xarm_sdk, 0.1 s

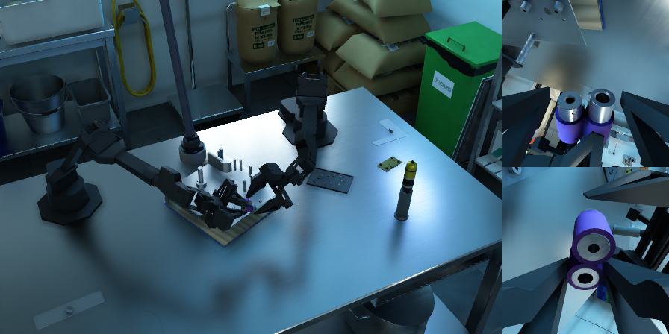R 506 -10 161, 5 85 -53, -5 53 85, 23. L 486 21 150, -11 -81 -57, 96 6 -27, 56. Camera 1635 -504 1308, -71 32 -63, 42 91 -1
right.set_servo_cartesian([506.4, -10.4, 160.7, 121.9, 4.0, 179.3])
right.set_gripper_position(301)
left.set_servo_cartesian([485.7, 20.6, 149.6, -154.4, 50.7, 113.9])
left.set_gripper_position(719)

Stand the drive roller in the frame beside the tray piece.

right.set_servo_cartesian([506.4, -10.2, 160.8, 121.9, 3.9, 179.3])
right.set_gripper_position(172)
left.set_servo_cartesian([487.6, 27.8, 158.1, -154.4, 50.9, 114.0])
